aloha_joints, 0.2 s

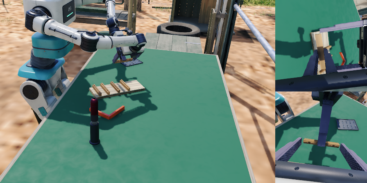R joints 78 16 -87 60 -55 79 -87, 468 41 902, -40 58 -71, 82 57 0, 128. L joints 96 50 -118 124 49 -29 -47, 458 56 895, 41 -58 -71, 41 -58 71, 18. Torso joints 355. Base. Camera 729 -1654 1598, -9 88 -47, 99 13 6
[1.678, 0.873, -2.064, 2.168, 0.847, -0.505, -0.828, 0.14, 1.364, 0.272, -1.511, 1.053, -0.959, 1.384, -1.516, 1.00, 0.355, 0.000, 0.000, 0.000]

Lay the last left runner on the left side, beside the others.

[1.678, 0.873, -2.064, 2.169, 0.846, -0.506, -0.828, 0.08, 1.354, 0.265, -1.515, 1.059, -0.966, 1.368, -1.511, 1.00, 0.355, 0.000, 0.000, 0.000]
